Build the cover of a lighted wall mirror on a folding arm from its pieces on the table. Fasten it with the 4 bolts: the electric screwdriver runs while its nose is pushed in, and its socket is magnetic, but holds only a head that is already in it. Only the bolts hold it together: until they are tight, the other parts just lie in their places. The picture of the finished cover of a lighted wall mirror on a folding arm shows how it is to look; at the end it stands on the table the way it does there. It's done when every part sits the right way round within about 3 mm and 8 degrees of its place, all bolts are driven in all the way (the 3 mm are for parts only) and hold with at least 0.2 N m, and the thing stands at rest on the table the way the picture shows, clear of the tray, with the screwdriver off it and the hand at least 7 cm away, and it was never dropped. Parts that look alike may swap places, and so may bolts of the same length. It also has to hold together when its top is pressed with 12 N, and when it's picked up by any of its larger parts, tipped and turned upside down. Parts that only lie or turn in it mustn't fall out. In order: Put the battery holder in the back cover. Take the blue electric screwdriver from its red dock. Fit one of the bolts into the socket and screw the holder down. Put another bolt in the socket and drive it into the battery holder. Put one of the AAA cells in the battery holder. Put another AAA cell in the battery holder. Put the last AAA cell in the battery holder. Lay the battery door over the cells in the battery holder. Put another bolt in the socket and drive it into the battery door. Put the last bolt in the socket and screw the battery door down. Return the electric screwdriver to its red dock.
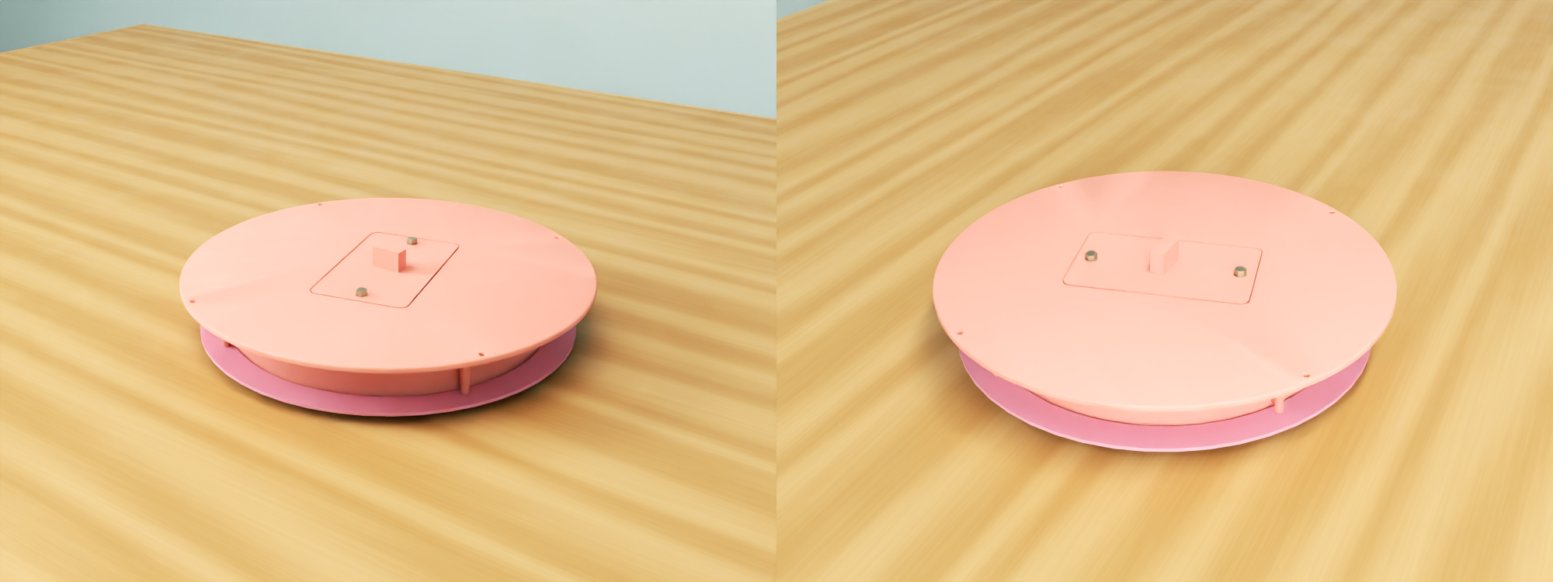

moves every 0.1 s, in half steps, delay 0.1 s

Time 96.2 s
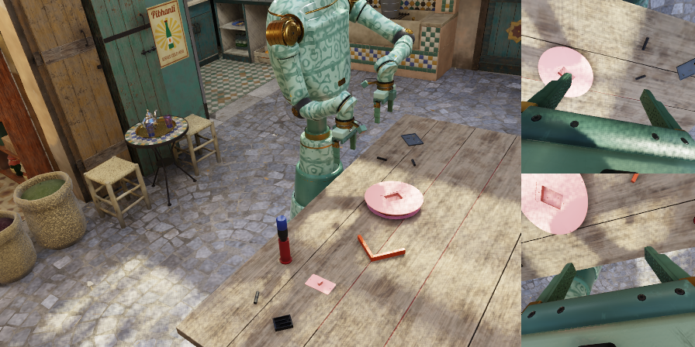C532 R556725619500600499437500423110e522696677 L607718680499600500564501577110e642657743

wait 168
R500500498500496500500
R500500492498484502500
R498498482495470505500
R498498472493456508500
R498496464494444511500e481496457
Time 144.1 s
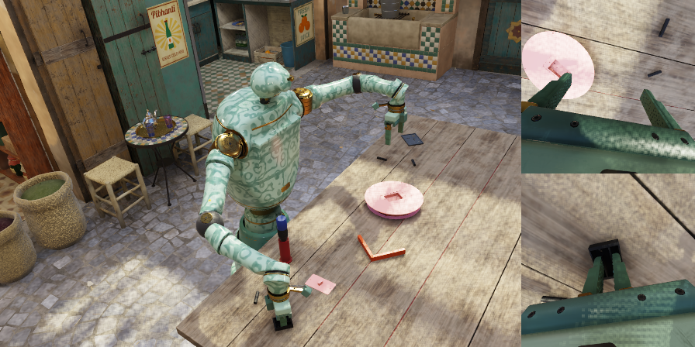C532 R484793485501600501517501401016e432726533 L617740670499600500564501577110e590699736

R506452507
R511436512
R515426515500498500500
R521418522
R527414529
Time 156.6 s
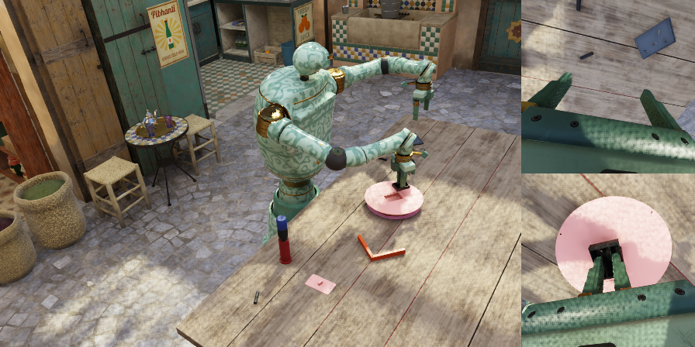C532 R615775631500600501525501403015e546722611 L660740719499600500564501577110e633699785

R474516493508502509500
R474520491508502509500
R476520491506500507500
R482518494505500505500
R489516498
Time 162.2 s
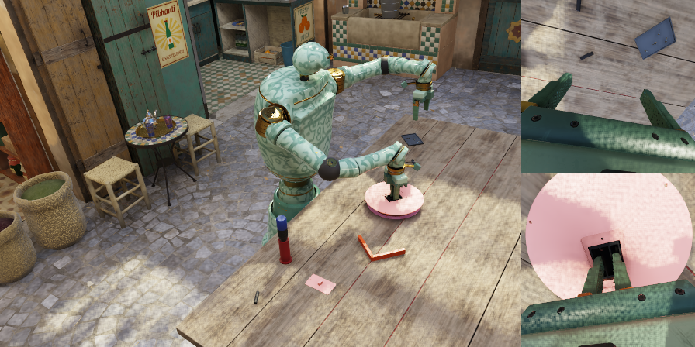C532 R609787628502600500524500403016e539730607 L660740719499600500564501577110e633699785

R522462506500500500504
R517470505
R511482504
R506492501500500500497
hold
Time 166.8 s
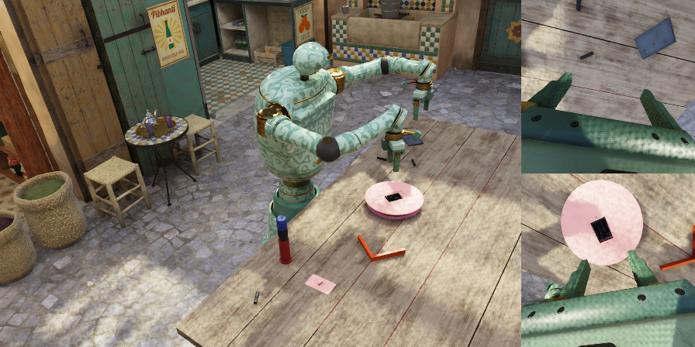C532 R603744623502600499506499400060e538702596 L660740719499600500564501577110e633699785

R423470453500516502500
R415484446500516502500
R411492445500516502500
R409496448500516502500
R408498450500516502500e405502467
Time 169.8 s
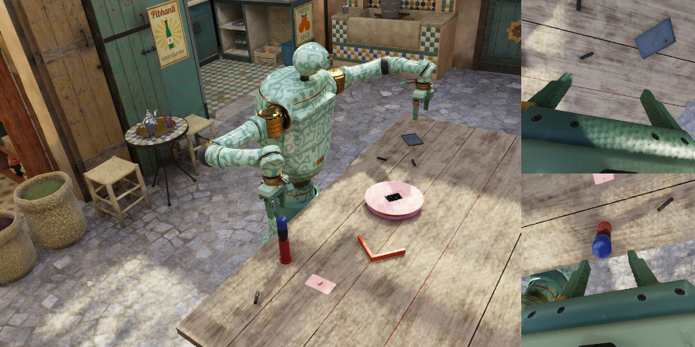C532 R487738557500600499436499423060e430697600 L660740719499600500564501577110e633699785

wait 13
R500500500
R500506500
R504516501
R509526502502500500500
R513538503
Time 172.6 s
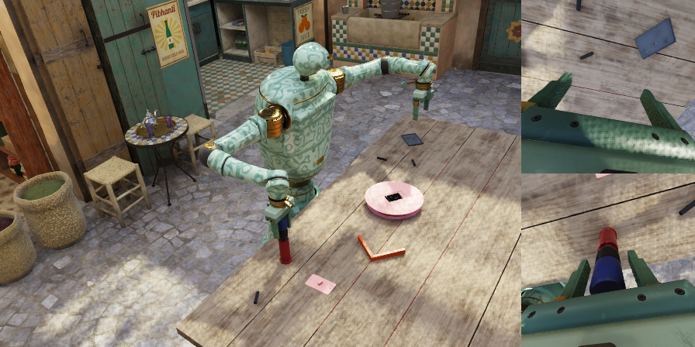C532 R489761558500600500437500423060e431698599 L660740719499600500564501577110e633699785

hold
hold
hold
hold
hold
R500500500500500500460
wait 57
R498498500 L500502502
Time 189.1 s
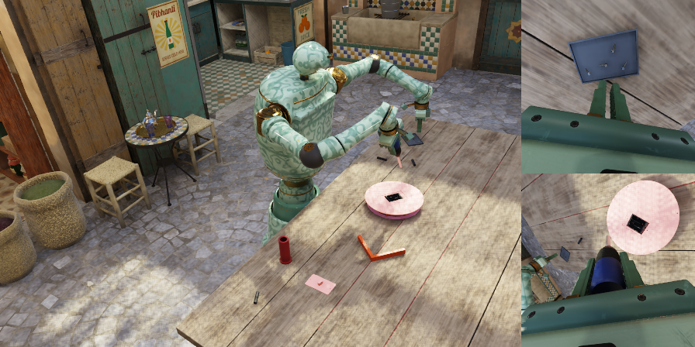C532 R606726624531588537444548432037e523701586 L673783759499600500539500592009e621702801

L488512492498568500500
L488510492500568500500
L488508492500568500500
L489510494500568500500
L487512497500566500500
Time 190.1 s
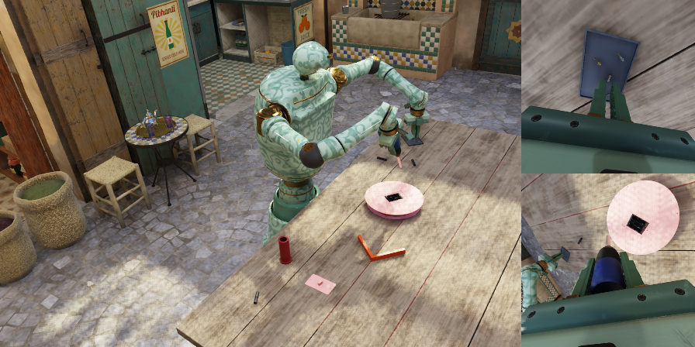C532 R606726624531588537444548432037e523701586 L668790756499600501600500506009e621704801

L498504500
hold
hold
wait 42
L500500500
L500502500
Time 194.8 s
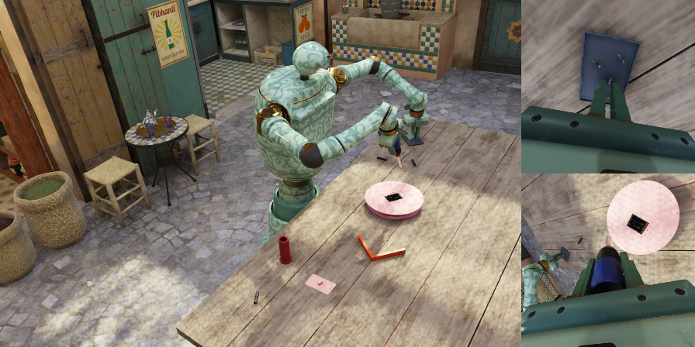C532 R606726624531588537444548432037e523701586 L667791756500600501600500504009e621704801

L500504500500498500500
L500506498500494502500
L501508496500494500500
L502508498500496500500
L500506500
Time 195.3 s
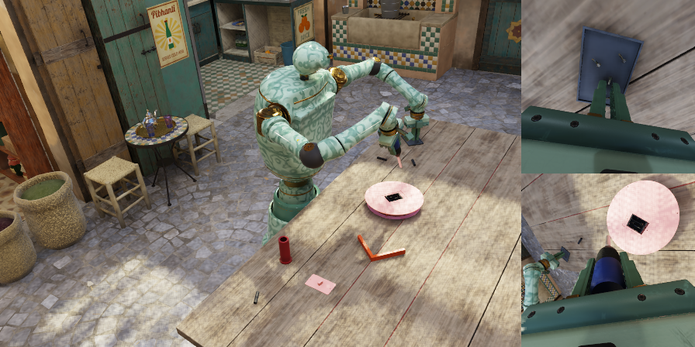C532 R606726624531588537444548432037e523701586 L668793755499600501600501507009e622705800

L500504500
L500504500
L500504502
L500504502
L498498500
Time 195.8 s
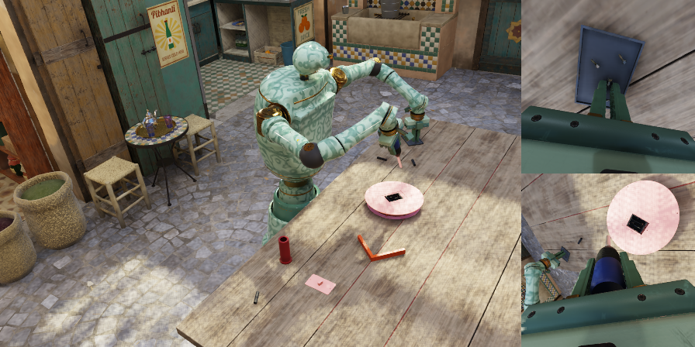C532 R606725624531588537444548432037e523701586 L668795755499600501600501508008e622706800

hold
hold
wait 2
L500500502
hold
hold
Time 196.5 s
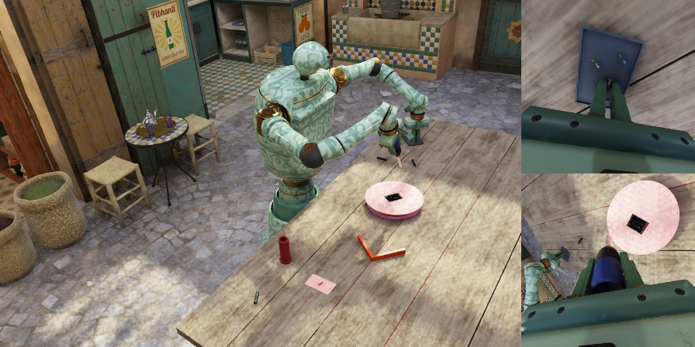C532 R606726624531588537444548432037e523701586 L668795755499600501600501508008e622706800

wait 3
L498498500500500500492
hold
hold
L500500500
hold
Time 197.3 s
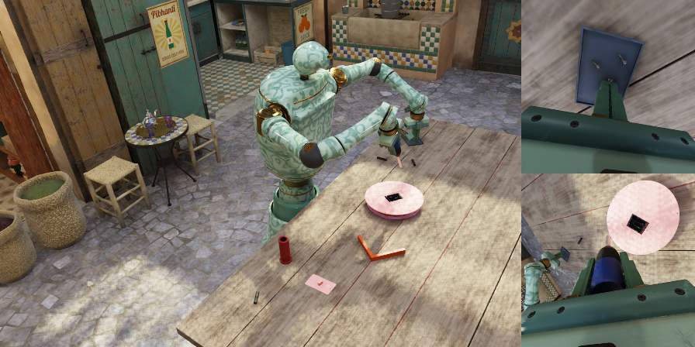C532 R606726624531588537444548432037e523701586 L668795755499600501600501508001e622706800

hold
hold
hold
hold
hold
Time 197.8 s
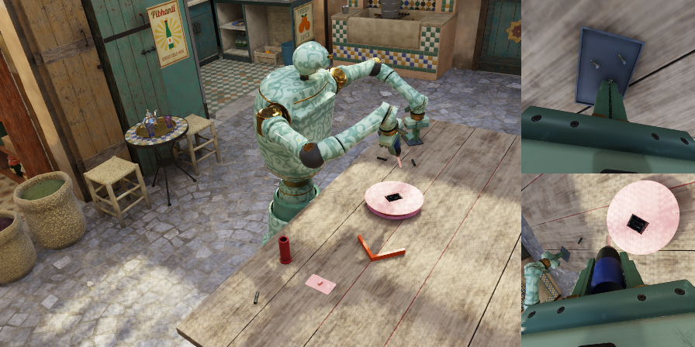C532 R606726624531588537444548432037e523701586 L668795755499600501600501508001e622706800

hold
hold
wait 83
L498496500
L498490502
L500476498502494500500
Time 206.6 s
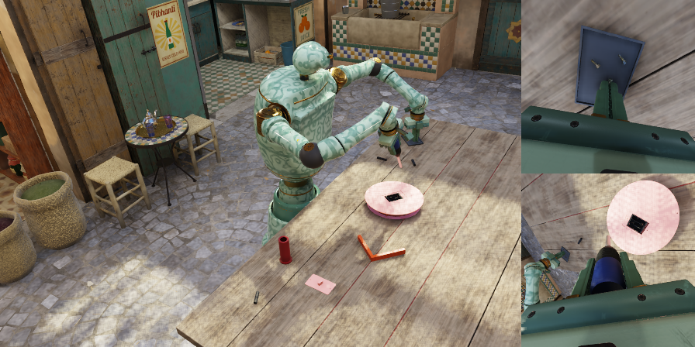C532 R606726624531588537444548432037e523701586 L668794755499600501600501508002e622706800

L498462490504488499500
L491448477509476502500
L485436466515462505500
L478436452520452506500
L469444439522444510500
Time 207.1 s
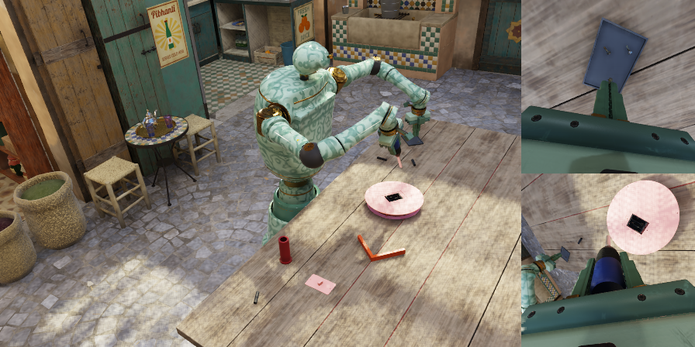C532 R606725624531588537444548432037e523701586 L666783751497600507597501526002e623704799

L465464430523442512500
L463482422519444514500
L460492415518442517500
L454494408518440517500
L451492404516440519500
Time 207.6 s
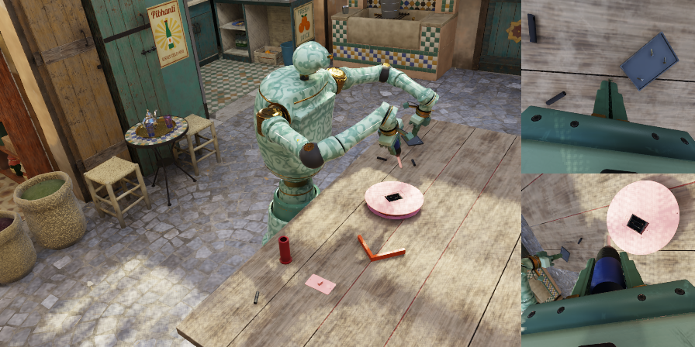C532 R606726624531588537444548432037e523701586 L657775731478596519570501571002e633710783

L453490402513440522500
L455490403509438523500
L455490405505438523500
L455492403503438524500
L453496402501438524500
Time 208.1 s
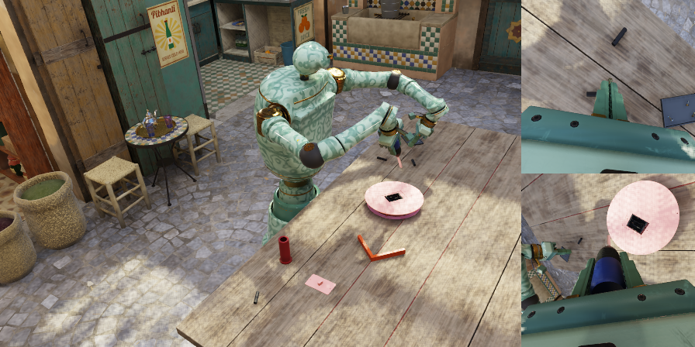C532 R606726624531588537444548432037e523701586 L645773705450586510520500598002e639712763

L454496399497438523500
L460494398493438524500
L464492395491438524500
L470490394488438523500
R500500502 L470492398486440519500e494520501
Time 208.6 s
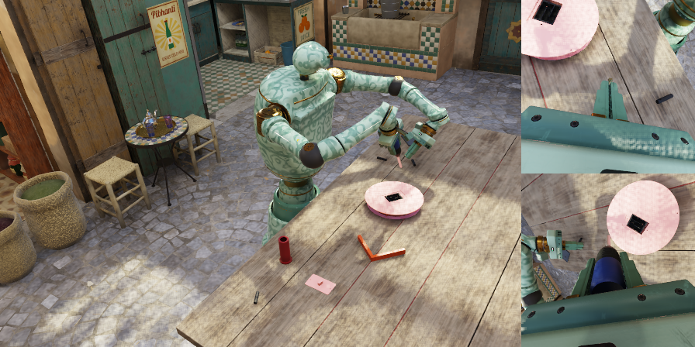C532 R606726624531588537444548432037e523701586 L634771677436572475464500593002e639717755

R501504504 L470496406485444517500
R504508507 L470496416486452513500
R506512509 L471494429488462509500
R506514509 L474490444491476504500
R504516507 L477488460494488501500
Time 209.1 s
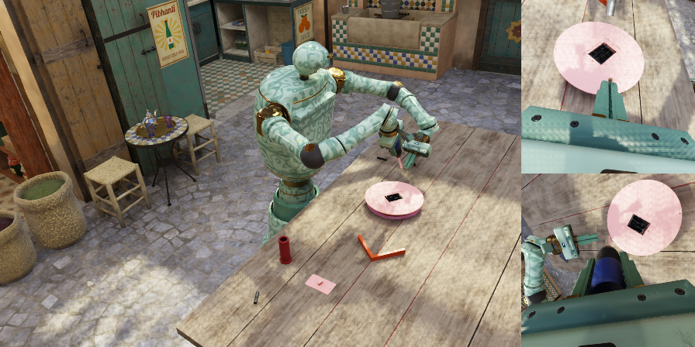C532 R607728625531588537444548432037e524702587 L626770652445559440426500567002e638722753

R504516507 L479488470
R504514507 L481490475
R503510505 L486492482
R501506504 L492494489
L495496495
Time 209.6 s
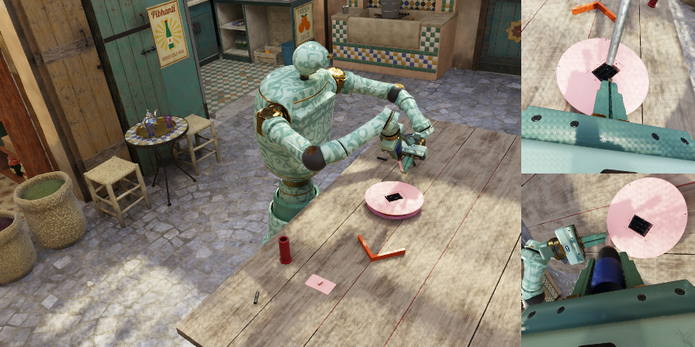C532 R608733626531588537444548432037e525705587 L620768644448557436423500563002e638723749

hold
hold
hold
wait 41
R497498507
R499502513
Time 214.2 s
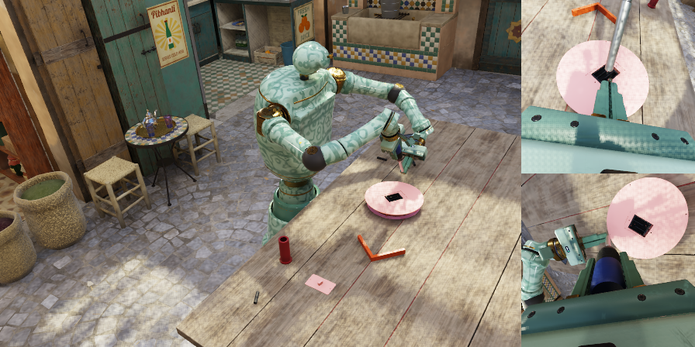C532 R608733627531588537444548432037e525705588 L620767643448557436423501563002e638723748

R499504515
R501506512 L498498502
R502504510
R501502506
R501500504
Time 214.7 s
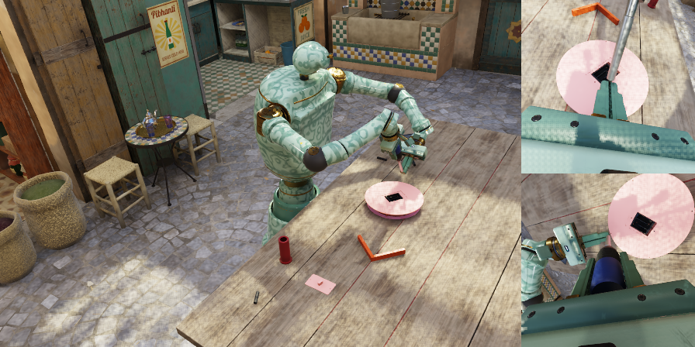C532 R609735630531588537444548432037e526706588 L620767643448557436423501563002e638723748

R498500502
R496502501
R498504498
hold
R504500499
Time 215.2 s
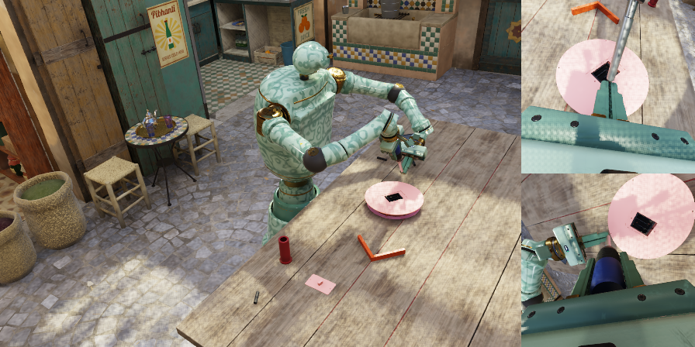C532 R609736630531587537445549433037e525707588 L620768643448557436423501563002e638723748

R503498504
R501500506
R499502506
R501504506
R501506506
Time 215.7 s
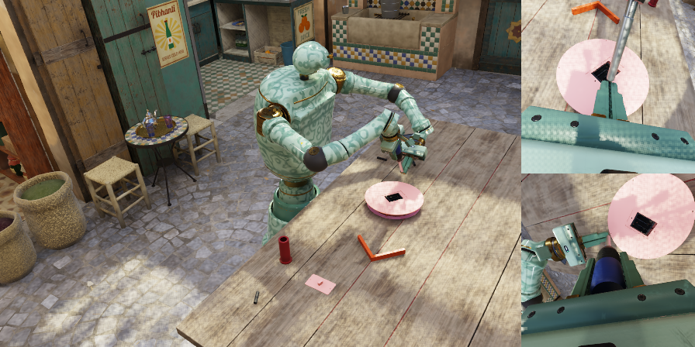C532 R609736630531588536444548432037e526707588 L620768644448557436423501563002e638723748

R501508506
R501508506
hold
hold
hold
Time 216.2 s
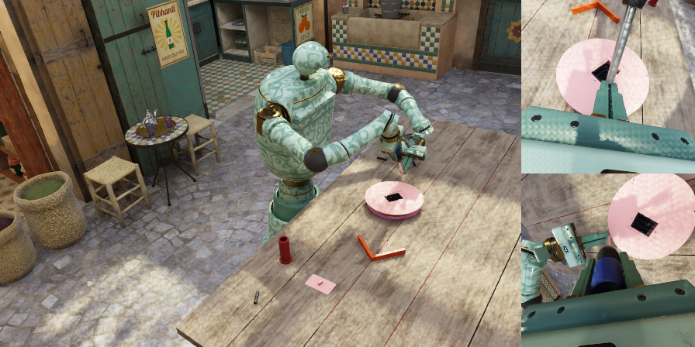C532 R609737630531588537444548432037e526707589 L620768644448557436423501563002e638723748

hold
R498498502
R498494500 L498494498
R496490499
R496492499
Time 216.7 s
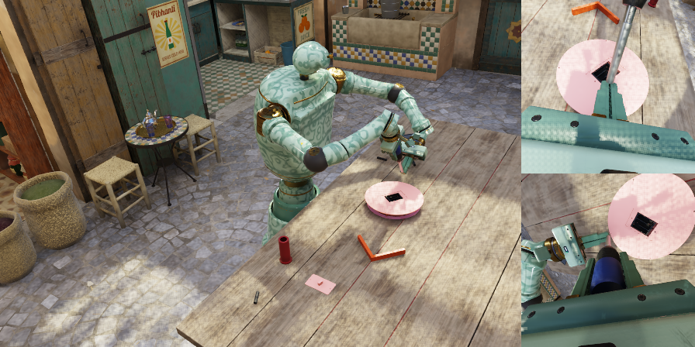C532 R609736630531588536444548432037e526707588 L620767643448557436423501563001e638723748

hold
hold
hold
hold
L500500500500500500509
L500500500500500500509
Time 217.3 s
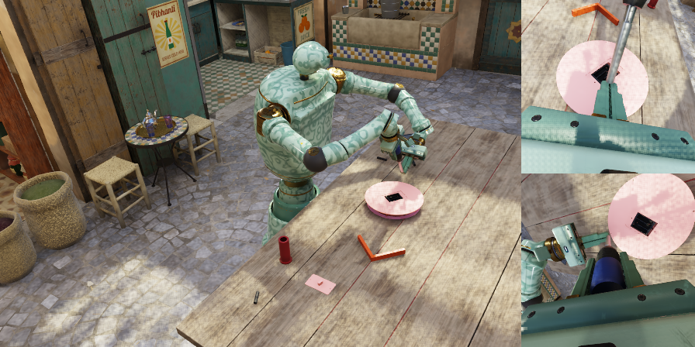C532 R609736630531588536444548432037e526707588 L620767643448557436423501563002e638723748

L498500502500500500509
L498500502500500500509
hold
L500500500
L500500500502500498509
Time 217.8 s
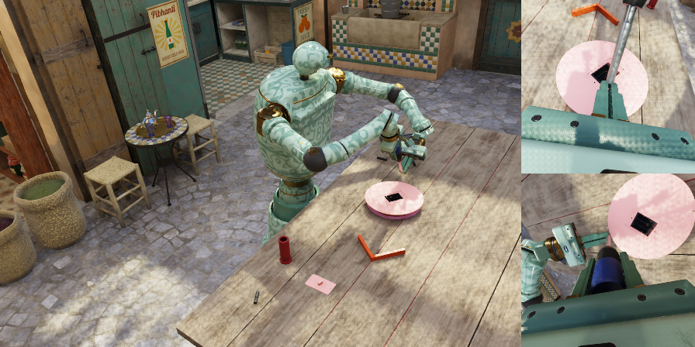C532 R609736630531588536444548432037e526707588 L620767643448556436423501564003e638723748

hold
L500500502500498500500
hold
L500500500500500500509
hold
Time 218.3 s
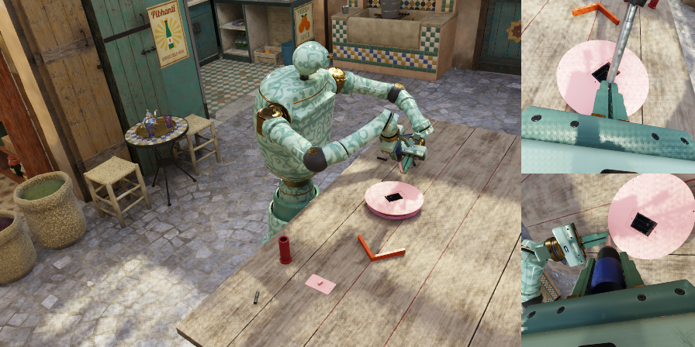C532 R609736630532588536444548432037e526707588 L620767643448557436422501563003e638723748

L498498500
hold
L498498500
hold
L498498500500500500514
L498498500500500500507
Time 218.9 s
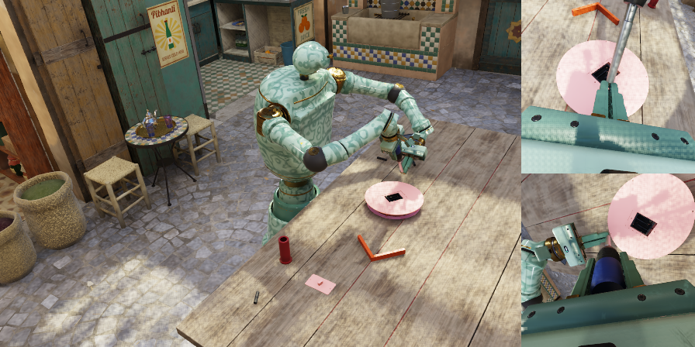C532 R609736630531588536444548432037e526707588 L620767643448557436423501563004e638723748

L498498500500500500497
hold
L498498500500500500497
R498494500
R498492498 L500496502
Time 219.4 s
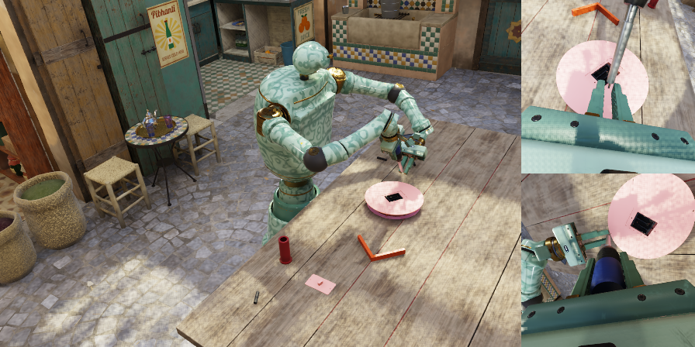C532 R609736630531588537444548432037e526707588 L620767643448557436423501563013e638723748

R495490497498500500500 L506492507500500500496
R492490493495500503500 L511488514500500500509
R488498490486500511500 L509488514
R487510488476500521500 L506494511
R488524490467500527500 L500510502500500500497
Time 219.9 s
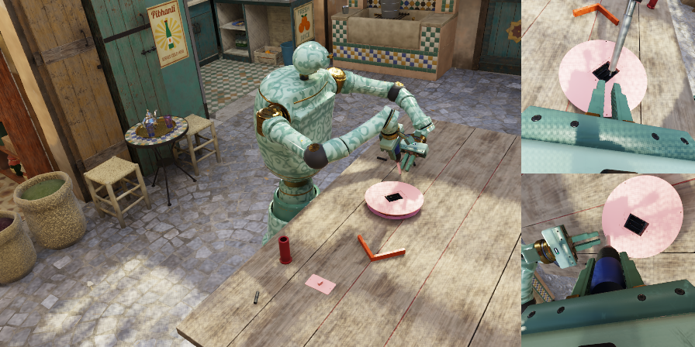C532 R607735628526592530442539429037e526703588 L622765645448557436423501563012e638722750

R491534494461500531500 L492528491
R491534494465500528500 L484542481
R492528493474500522500 L480548472
R495526495484500513500 L477546470
R496524499493500506500 L479542476
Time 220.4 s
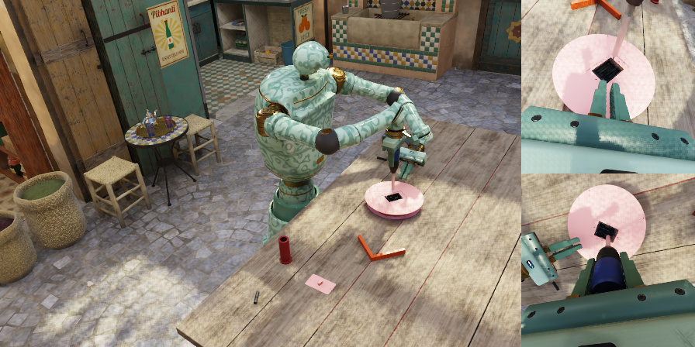C532 R605744626502600501436502423037e537694596 L619775641448557436423500564008e637726746

R496522501 L484536483
R498518502 L490528490
R500512500498500500500 L493518495
R500506500 L498508498
hold
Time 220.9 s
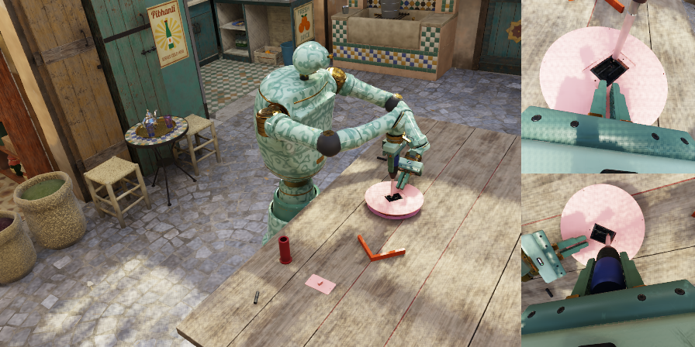C532 R605750626500600499436499423037e539697597 L616783637448557436423500563008e634732741

hold
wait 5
L498500500
hold
hold
hold
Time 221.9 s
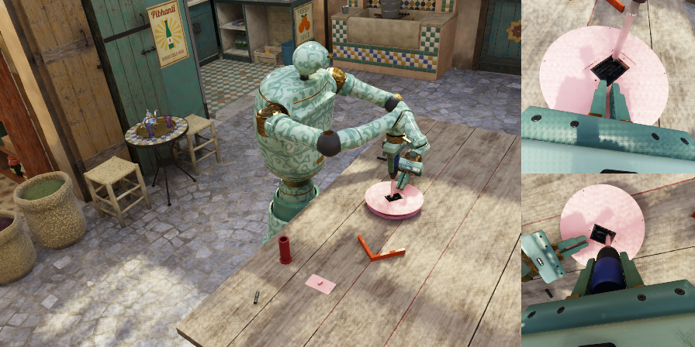C532 R605750626500600499436499423037e539697597 L616783637448557436423500563008e634732740

hold
hold
hold
hold
hold
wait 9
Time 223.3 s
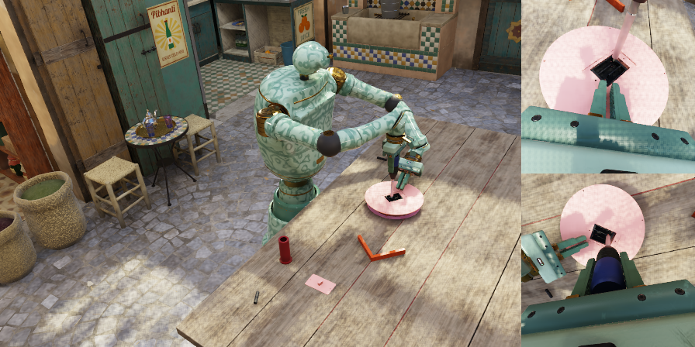C532 R605750626500600499436499423037e539697597 L616783637448557436423500563008e634732740

hold
hold
hold
hold
hold
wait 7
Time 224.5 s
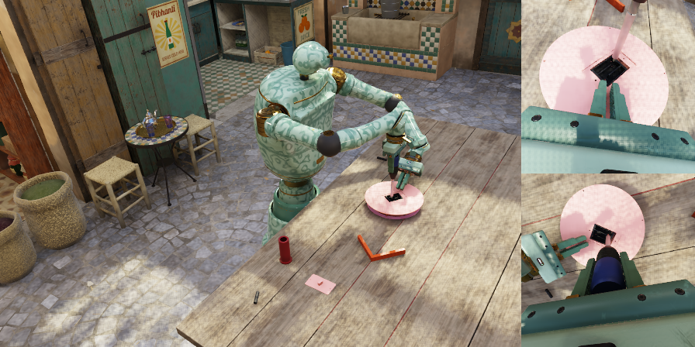C532 R605750626500600499436499423037e539697597 L616783637448557436423500563008e634732740

hold
hold
hold
hold
hold
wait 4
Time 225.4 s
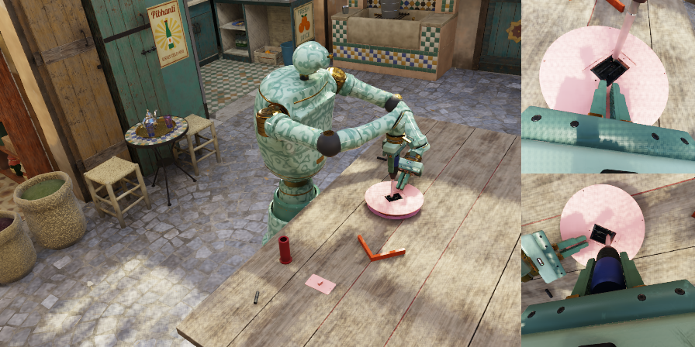C532 R605750626500600499436499423037e539697597 L616783637448557436423500563008e634732740

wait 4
R498498500
R498502500
R498508500 L496502501
R496512501 L496506501
R496512501 L496508501
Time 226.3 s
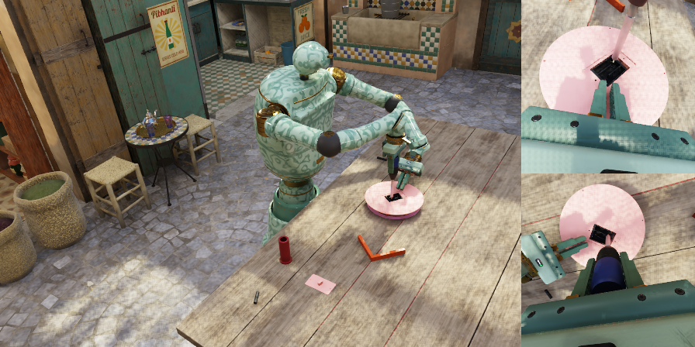C532 R605751626500600499436499423037e539698597 L616783637448557436423500563008e634732740

R498508500 L496506501
hold
hold
L498504502
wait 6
R498498500
hold
R500500500
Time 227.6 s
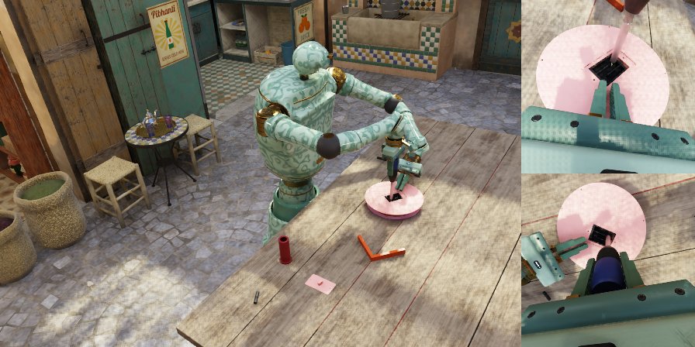C532 R604754626500600499436499423037e538699597 L615784637448556436423501563008e633733740

R500502500e500512500
R500502500
R500498500 L500500500500500500500
hold
hold
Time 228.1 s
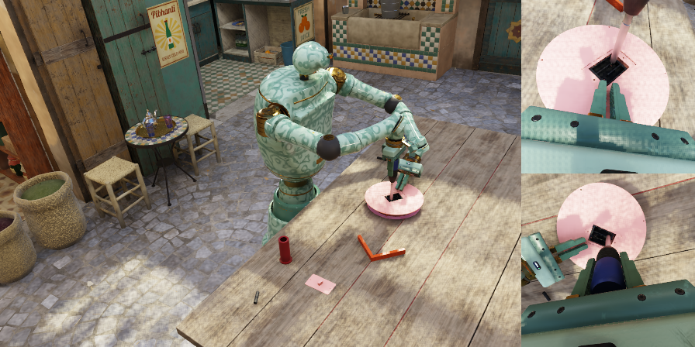C532 R605754626500600499436499423037e538701597 L615784637448556436423501563008e633733741

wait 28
R498500502
hold
R500498500
R500498500
hold
